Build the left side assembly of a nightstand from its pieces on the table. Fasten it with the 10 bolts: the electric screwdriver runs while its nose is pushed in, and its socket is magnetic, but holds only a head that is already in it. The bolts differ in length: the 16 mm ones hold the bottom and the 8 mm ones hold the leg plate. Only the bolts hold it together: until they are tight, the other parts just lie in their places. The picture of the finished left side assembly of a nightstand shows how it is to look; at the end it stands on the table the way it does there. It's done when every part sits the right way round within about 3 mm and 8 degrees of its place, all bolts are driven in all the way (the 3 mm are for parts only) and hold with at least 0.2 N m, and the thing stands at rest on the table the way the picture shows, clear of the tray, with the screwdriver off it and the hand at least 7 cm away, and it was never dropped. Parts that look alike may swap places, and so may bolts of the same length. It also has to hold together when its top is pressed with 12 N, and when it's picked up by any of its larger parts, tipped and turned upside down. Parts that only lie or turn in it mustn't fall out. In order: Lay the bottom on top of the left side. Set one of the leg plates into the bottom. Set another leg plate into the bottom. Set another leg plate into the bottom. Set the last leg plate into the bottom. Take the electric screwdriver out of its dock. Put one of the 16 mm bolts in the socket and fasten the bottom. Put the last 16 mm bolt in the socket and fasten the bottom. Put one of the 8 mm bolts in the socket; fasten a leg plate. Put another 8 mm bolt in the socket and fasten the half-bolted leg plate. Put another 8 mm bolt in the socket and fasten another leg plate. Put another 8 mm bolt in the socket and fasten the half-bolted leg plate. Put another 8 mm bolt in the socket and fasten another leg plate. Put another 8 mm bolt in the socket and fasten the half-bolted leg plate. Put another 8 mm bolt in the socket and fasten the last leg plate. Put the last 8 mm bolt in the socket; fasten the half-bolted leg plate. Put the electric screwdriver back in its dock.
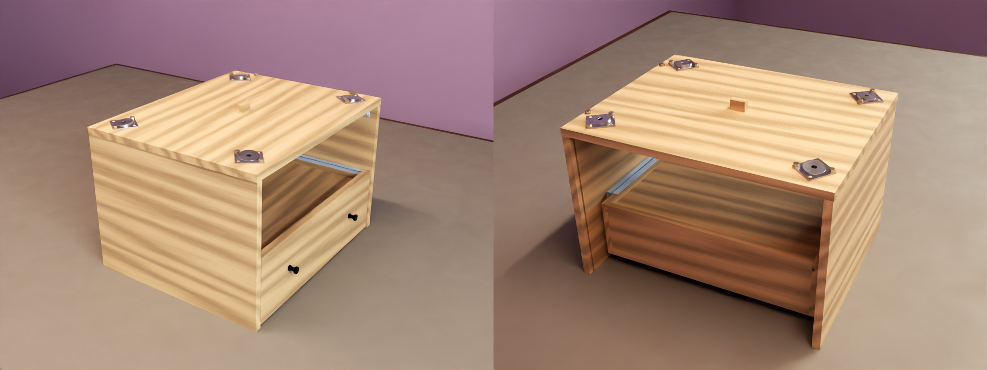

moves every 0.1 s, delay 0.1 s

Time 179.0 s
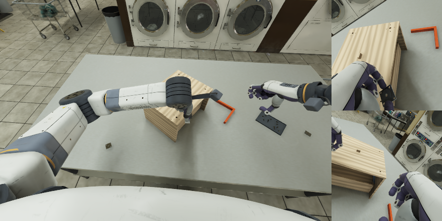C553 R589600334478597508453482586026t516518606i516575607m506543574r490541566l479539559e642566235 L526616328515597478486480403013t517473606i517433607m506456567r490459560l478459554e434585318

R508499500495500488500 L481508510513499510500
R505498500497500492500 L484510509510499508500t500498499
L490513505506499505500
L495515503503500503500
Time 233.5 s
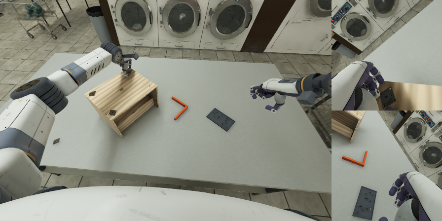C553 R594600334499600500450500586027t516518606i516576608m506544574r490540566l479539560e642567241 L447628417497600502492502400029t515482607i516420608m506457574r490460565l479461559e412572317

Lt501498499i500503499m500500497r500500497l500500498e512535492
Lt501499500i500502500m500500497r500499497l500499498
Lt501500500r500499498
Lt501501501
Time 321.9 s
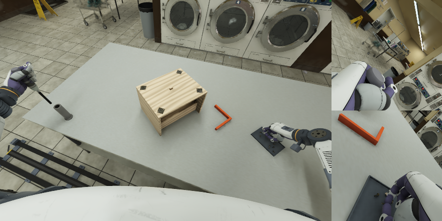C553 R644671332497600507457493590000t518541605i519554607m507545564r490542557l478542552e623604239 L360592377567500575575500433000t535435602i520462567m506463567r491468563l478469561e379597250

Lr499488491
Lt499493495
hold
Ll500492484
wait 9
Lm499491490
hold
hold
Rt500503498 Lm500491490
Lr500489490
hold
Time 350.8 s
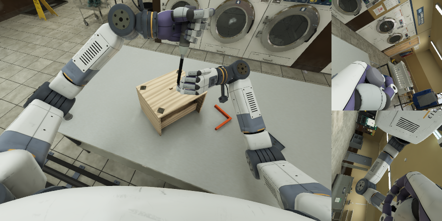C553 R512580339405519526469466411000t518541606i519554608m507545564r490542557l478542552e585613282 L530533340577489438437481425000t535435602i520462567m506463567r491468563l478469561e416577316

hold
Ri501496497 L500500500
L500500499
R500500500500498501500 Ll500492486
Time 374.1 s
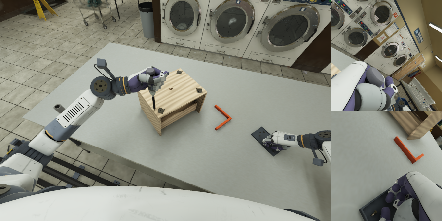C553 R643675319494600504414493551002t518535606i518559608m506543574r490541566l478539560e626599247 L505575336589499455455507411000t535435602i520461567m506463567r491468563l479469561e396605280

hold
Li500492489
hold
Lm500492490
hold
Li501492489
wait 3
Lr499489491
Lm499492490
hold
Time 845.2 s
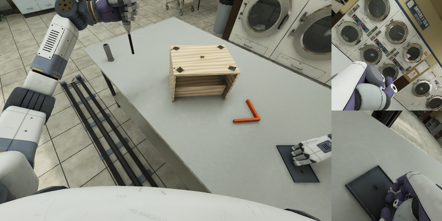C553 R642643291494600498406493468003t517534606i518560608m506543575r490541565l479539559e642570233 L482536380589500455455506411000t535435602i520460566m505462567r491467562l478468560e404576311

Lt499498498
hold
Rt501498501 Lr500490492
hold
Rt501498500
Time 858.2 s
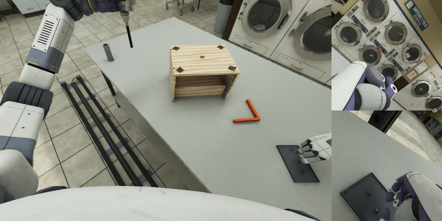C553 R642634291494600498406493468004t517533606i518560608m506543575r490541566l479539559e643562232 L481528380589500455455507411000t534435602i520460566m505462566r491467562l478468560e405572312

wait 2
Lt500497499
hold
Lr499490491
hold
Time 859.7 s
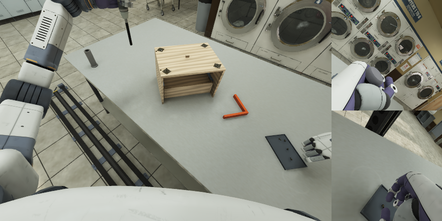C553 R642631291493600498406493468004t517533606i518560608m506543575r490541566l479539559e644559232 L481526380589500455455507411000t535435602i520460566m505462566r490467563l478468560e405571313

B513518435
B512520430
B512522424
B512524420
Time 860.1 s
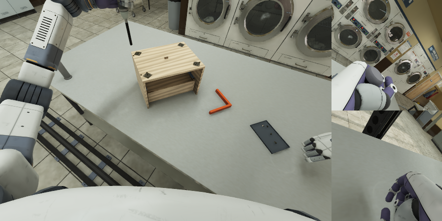C553 R642631291493600498406493468004t517533606i518560608m506543575r490541566l479539559e644559231 L481526380589500455455506411000t535434601i520460566m505462566r491467562l478468560e405571313

Lt499498499 B511527418
B510529415
L499499499 B509530415
B507530414
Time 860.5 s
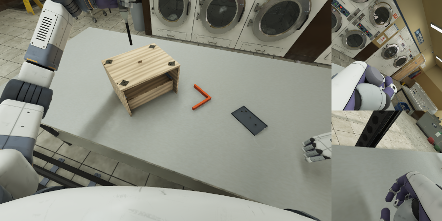C553 R642631291493600498406493468004t517533606i518560608m506543575r490541566l479539559e642559227 L481526380589500455455507411000t535434601i520460566m505462566r491467562l478468560e406571317

B505530414
Lr499490492 B502530415
B500529418
B499527421
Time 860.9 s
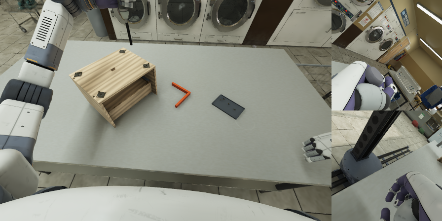C553 R642631291493600498406493468004t517533606i518560608m506543575r490541566l479539559e644559231 L481526380589500455455506411000t534434601i520460566m505462566r491467562l478468560e405571313

Lt499499499m500492490l499490489 B498526424
B497524428
B495522433
Li501493490 B494519439
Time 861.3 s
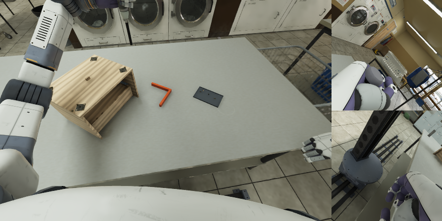C553 R642631291493600498406493468004t517533606i518560608m506543575r490541566l479539559e643559227 L482526380589500455455507411000t534435602i520460566m506462566r491467562l478468559e406571315

B495517445
B495514451
B495511458
B496509466
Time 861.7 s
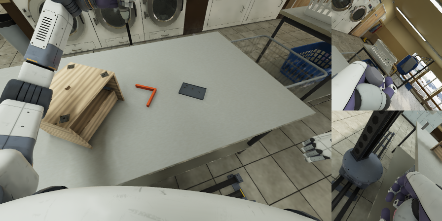C553 R642631291493600498406493468004t517533606i518560608m506543575r490541566l479539559e644559231 L482526380589500455455507411000t534435601i520460566m506462566r491467562l478468559e405571313

B497507473
Lt500498500 B497505481
B498503489
hold
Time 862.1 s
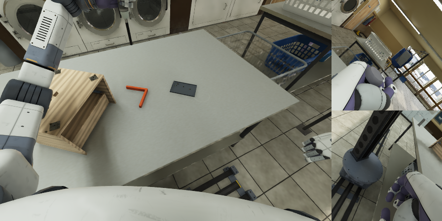C553 R642631291493600498406493468004t517533606i518560608m506543575r490541566l479539559e644559231 L482526380589500455455507411000t534435602i520460566m506462566r491467562l478468559e405571313

Ll500490489
hold
Lt499498498
hold
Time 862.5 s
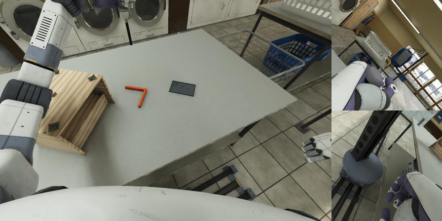C553 R642631291493600498406493468004t517533606i518560608m506543575r490541566l479539559e644559231 L482526380589500455455506411000t535435603i520460566m506462566r491467562l478468559e405571313

hold
Lt499498498
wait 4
Ll499490489
Lm500492491
hold
hold
Lt499498500
hold
hold
R498500501500501500500
R494500506500503500500
R488500512500507500500 Lt499498498
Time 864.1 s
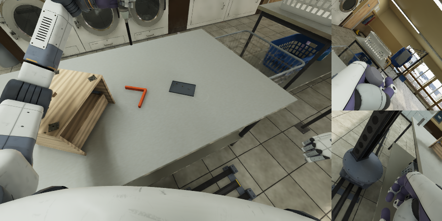C553 R641631291494600498405493468004t517533606i518560608m506543575r490541566l479539559e644559231 L481526380589500455455506411000t534435603i520460566m506461566r491466562l478468560e405571313

R479501521500512500500
R472502528500516500500 Lr498490492
R468502533500518500500 Lm499493490
R466502534500519500500
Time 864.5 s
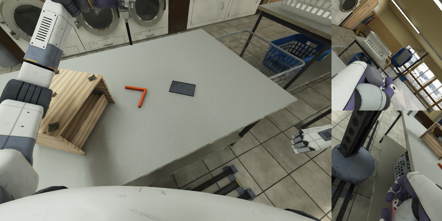C553 R635631297493600498402493480004t517533606i518560608m506543575r490541566l479539559e643564232 L482526380589500455455506411000t534435602i520460566m506461566r491466562l478468560e405571313

R465502535501520500500
R465502535501520500500 Lr499490492
R465502535501520501500
R465502535501520501500
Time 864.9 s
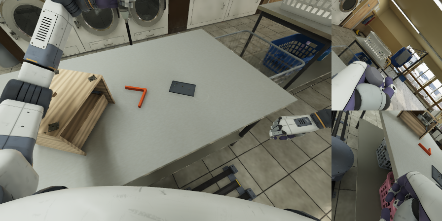C553 R619632314494600500401494511004t517533606i518560608m506543575r490541566l479539559e641572235 L482526380589500455455506411000t534435602i520460566m505461566r490466562l478468560e405571313

R465503535501520500500 Lm500493490
R465503535500520500500
R465502534500520500500
R465501534501520500500 Lt500497498
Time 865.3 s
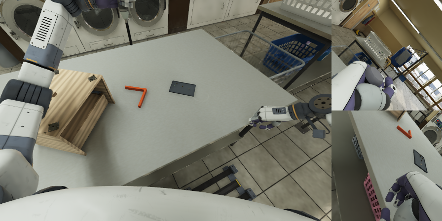C553 R604633328494600502408493539004t517533606i518560608m506543575r490541566l479539559e638580241 L482526380589500455455506411000t534435602i520460566m505461566r490466562l478468560e405571313

R465502534501520500500 Li500493491
R465502534501520500500 Lr499490492
R465503535501520499500
R465503535501520499500
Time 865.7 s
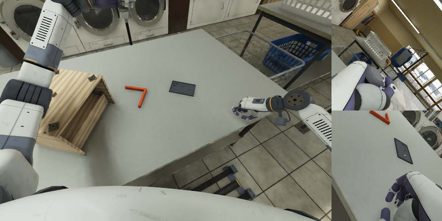C553 R590634343494600504423493563004t517533606i518560608m506543575r490541566l479539559e633588249 L482526380589500455455506411000t535434602i520460566m505461566r490466562l478468560e405571313

R464503535500520500500 Lt499498499m501493490
R465502534500520500500
R466502534501520499500
R466502534501520499500
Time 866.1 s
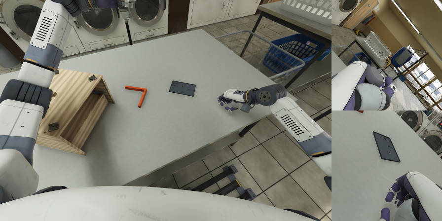C553 R577635355495600505441493580004t517533606i518560608m506543575r490541566l479539559e624596261 L482526380589500455455506411000t535434602i520460566m506461566r491466562l478468560e405571313

R466503534500520499500 Li501493490
R466502534500520499500 Lm500493490
R465503535500520499500
R466503535500520499500
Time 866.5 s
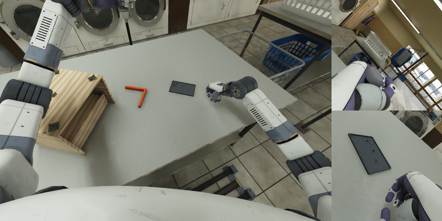C553 R561635372498600506469493595004t517533606i518560608m506543575r490541566l479539559e609604275 L482526380589500455455506411000t534434602i520460566m506461566r491466562l478468560e405571313

R465504534500520499500
R466503533501520499500
R467502532501519499500
R473504528500516499500 Lm499493490
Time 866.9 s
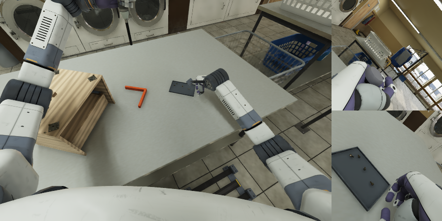C553 R548636384499600507494493600004t517533606i518560608m506543575r490541566l479539559e589606288 L482526380589500455455506411000t534434602i520460566m506461566r491466562l478468560e405571313

R481509519500511499500 Li501493491
R489512510500507499500 Ll500490488
R496513504 Lt500499499
R499511501
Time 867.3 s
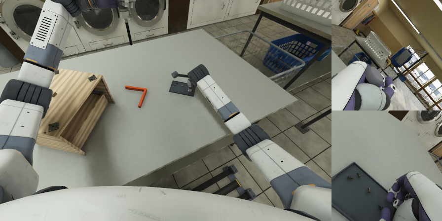C553 R537639395501600507515493599004t517533606i518560608m506543575r490541566l479539559e575604296 L482526380589500455455506411000t534434602i520460566m505461566r491466562l478468559e405571313

R501511499
R500508499
Lt499498499m500493490r500490491
hold
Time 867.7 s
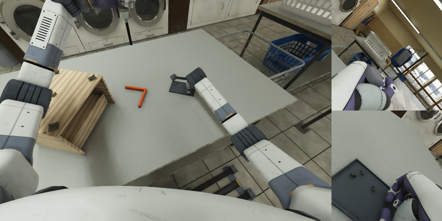C553 R537643395501600507515493599004t517533606i518560608m506543575r490541566l479539559e573605295 L482526380589500455455506411000t535435602i520460566m505461566r491466562l478468559e405571313

hold
hold
Li502493490r499490492
hold
hold
Lr498490492l499490489
Li501493491
hold
Li500493491
Lm500493490
hold
hold
hold
hold
Lt499498498
hold
hold
hold
hold
hold
hold
Lt500498500
hold
hold
hold
Lr499490491
Lt499498498
hold
hold
hold
hold
hold
hold
Lr499490492
hold
Li501493490
hold
hold
hold
hold
hold
hold
hold
hold
hold
Ll500490488
hold
hold
hold
hold
hold
Ll500490489
hold
hold
hold
hold
Ll499490489
hold
hold
hold
hold
Li501493491
Lt499499499
hold
hold
hold
hold
hold
hold
hold
hold
Lt500498499
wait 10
R501501500500499501500
R501502500500498501500
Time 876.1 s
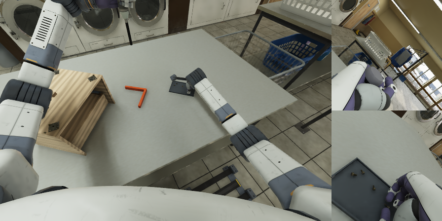C553 R537643395502600507515493599004t517533606i518560608m506543575r490541566l479539559e573605295 L481526380589500455455506411000t535435602i520460566m505461566r491466562l478468560e405571313

R501503500500498500500
R500503500t500502500i500499500
R500503500t500502500i500498499m500500499
Rt500504499i500496498m501500497r500500497l500500497
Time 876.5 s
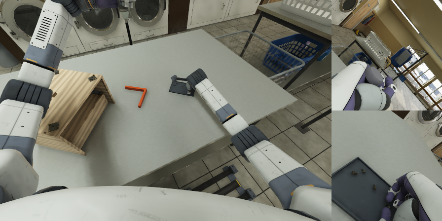C553 R537644395501600507513493599003t517534606i519560608m506543575r490541566l479539559e574605295 L481526380589500455455507411000t535435602i520460566m505461566r491466562l478468560e405571313

R501503500t501503499
R502503500t500501500m500500497r500500497l501500497
R504502500t500501500i500498499m500500497r500500497l501501498
R504502499i500498500m500500497l501501498
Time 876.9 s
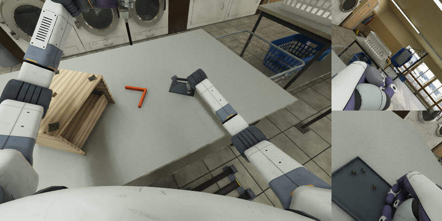C553 R537644395501600507513493599000t518538604i519557606m506543571r490541562l479539556e574605295 L481526380589500455455507411000t535435602i520460566m505461566r491466562l478468560e405571313

R504502499m500500497r500500497l500500498
Rt500501501i500498500m500500497l500500498
R502503500m500500497r500501497l500500498
Rt500501500m500500497l500501498
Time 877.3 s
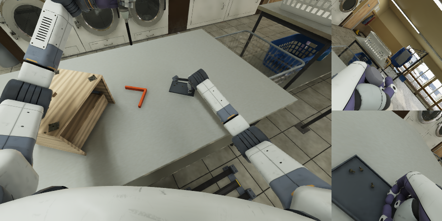C553 R539644395501600507513493599000t518539604i519554606m507543567r490540559l479540554e575605295 L481526380589500455455506411000t535435602i520460566m505461566r491466562l478468560e405571313

Rt500501500i500499500m500501498
Rm500501498r499501499l500501499
Rt500501501 Lt499498500
hold
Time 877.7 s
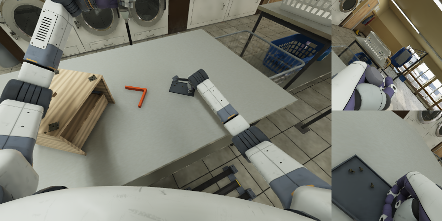C553 R539644395501600507513493599000t518540604i519554606m507544564r490542557l479541552e575605295 L482526380589500455455507411000t535435602i520460566m505461566r491466562l478468560e405571313

Ri500499500
Rt500501500i500498500
Re481512492 Lt499497498
hold
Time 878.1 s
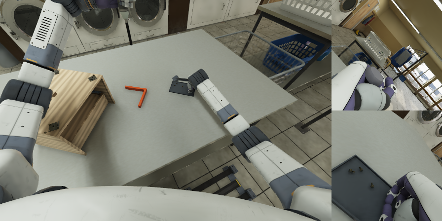C553 R539644396501600507513493599000t518540604i519553606m507544564r490542557l478541552e575605295 L482526380589500455455507411000t535435603i520460566m505461566r491466562l478468560e405571313

Rt500502500
Li500493490
R500503499 Lt499497498
R500502499
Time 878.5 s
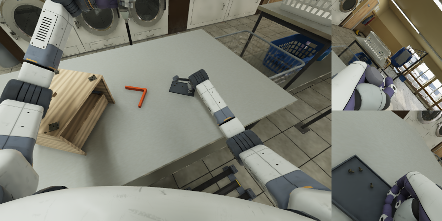C553 R539644396501600507513493599000t518540604i519553606m507544564r490542557l478541552e570608293 L482526380589500455455507411000t534435603i520460566m505461566r491466562l478468560e405571313

R500500499 Lt499497497
R500498500i500497499
R500496500t500502499
R500492500t500503499 Li501493490
R500490500 Ll499490488
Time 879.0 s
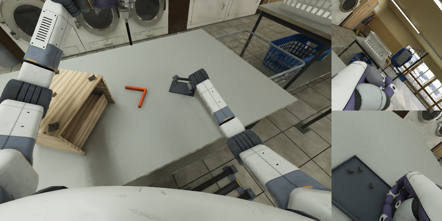C553 R539644395501600507513493599000t518540605i519553607m507544564r490542557l478541552e570608293 L481526380589500455455506411000t534434601i520460566m505461566r491466562l478468560e405571313

R500491500 Lt499498499
R500493500
R500495500
R500497500
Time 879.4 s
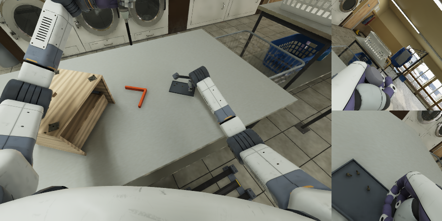C553 R539640395501600507513493599000t518540605i519553607m507544564r490542557l478541552e570607293 L481526380589500455455506411000t534434602i520460566m505461566r491466562l478468559e405571313

hold
R501499500 Lt499499499
hold
hold
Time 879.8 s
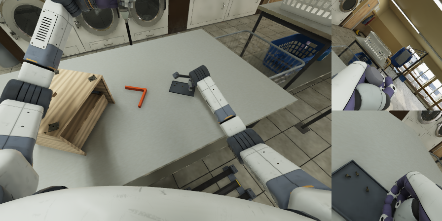C553 R539639395501600507513493599000t518540605i519553607m507544564r490542557l478541552e570607294 L481526380589500455455506411000t534434602i520460566m505461566r491466562l478468559e405571313

Lt500498499i501493490
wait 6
Lr498490492
hold
Lt499498498
hold
Lr499490492
Ll500490488
hold
hold
hold
Lt500498500i502493491
hold
Lr499490492
Ll500490489
Lt499498498i501493491
hold
Li500493491
hold
Rt501503499 Ll499490489
hold
hold
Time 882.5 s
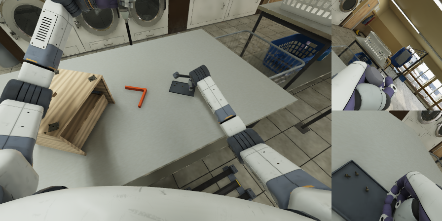C553 R539639395501600507513493599000t518540605i519553607m507544564r490542557l478541552e571607294 L481526380589500455455506411000t535435602i520460566m505461566r491466562l478468560e405571313

Ri501496498
hold
hold
hold
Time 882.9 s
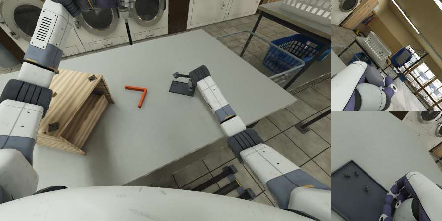C553 R539639395501600507513493599000t518540606i519553607m507544564r490542557l478541552e571607294 L481526380589500455455506411000t535435602i520460566m505461566r491466562l478468559e405571313

hold
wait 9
R499497500 L501499499
R499491499 L503498498
R498487497499496500500 L504498498500499501500
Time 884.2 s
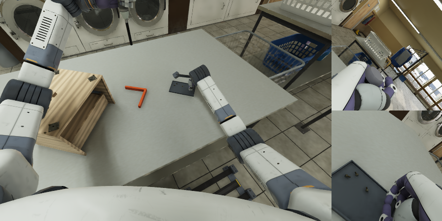C553 R539639395501600507513493599000t518540606i519553607m507544564r490542557l478541552e570607294 L482526380589500455455506411000t535435602i520460566m505461566r491466562l478468559e405571313

R496488495497491500500 L504497497t499499499
R493491493496486500500 L504497497
R491493491496483500500 L504498497
R491494490496481500500 L505497496500499501500
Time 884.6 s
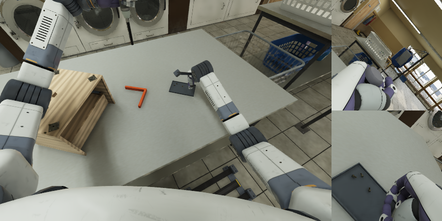C553 R537634393501600504502496600000t518540606i519553607m507544564r490542557l478541552e572606295 L483525379590500456456506410000t534435602i520460566m505461566r491466562l478468560e404571313

R491493490497481501500 L508496495
R491492490497481501500 L510495494501498501500
R491491490498481501500 L511495493501498501500
R491491490499481501500i500497498 L511495493500498501500
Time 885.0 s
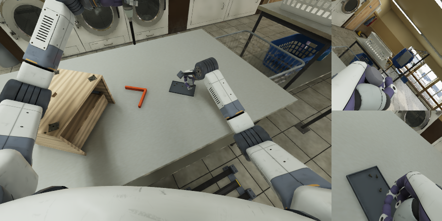C553 R533632389500600499474501597000t518540606i519553607m507544564r490542557l478541552e576604295 L486524378590501457457506410000t534435602i520460566m505461566r491466562l478468560e404571313

R491491490500481501500 L511495493500498502500
R491490490501481502500 L512495493500498502500
R491489490502481502500 L512494493500498501500r499490491
R492488491503481502500 L513494493500498501500t499498500
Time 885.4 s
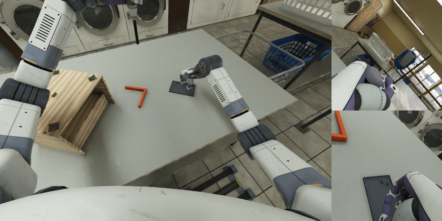C553 R529627384499600499446500584000t518540606i519553607m507544564r490542557l478541552e578603296 L492522375592502460460505408000t534435602i520460566m505461566r491466562l478468560e403570312

R492488491504481502500 L513493492500498502500
R492487491504482503500 L514493492500498502500
R492486491504482503500 L514493492500498502500
R493486492505482503500 L514493491500498501500t499498498
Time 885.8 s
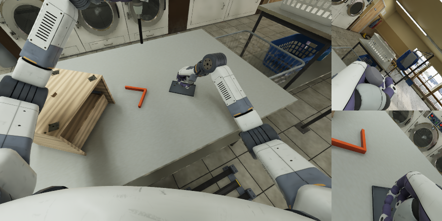C553 R525622381495600504426494566000t518540606i519553607m507544564r490542557l478541552e581602296 L498519372593503463463504407000t534435603i520460566m505461566r491467562l478468559e403568313

R493486492506482503500t500503498 L514494491500498501500i501493490
R494486491507482504500 L513494492500497501500e497490501
R494485491508483504500 L513493492r499490492
R494485491508483504500 L513493492500498502500
